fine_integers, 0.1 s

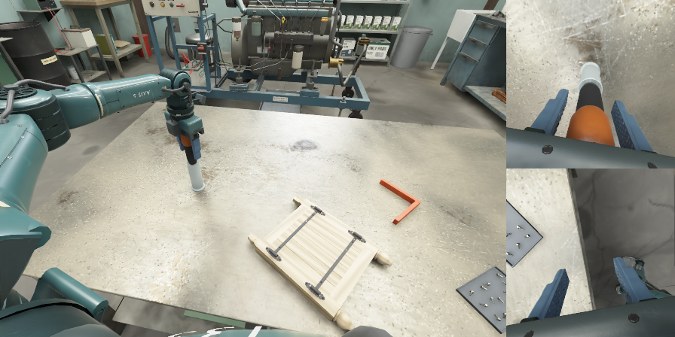R 349 -350 107, 4 -13 -99, -95 -31 0, 60. L 541 450 159, 0 0 -100, -27 -96 0, 58. Base. Head 25 41. Camera 106 36 582, 68 32 -66, 42 -91 0
34939,-35023,10652,24769,-17880,1738,6020,54058,45037,15919,-31124,4235,4,5802,0,0,0,4368,7158

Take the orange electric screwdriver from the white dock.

34942,-35022,10653,24769,-17881,1738,6020,54057,45033,15926,-31123,4230,-5,2252,6,0,-1,4361,7158
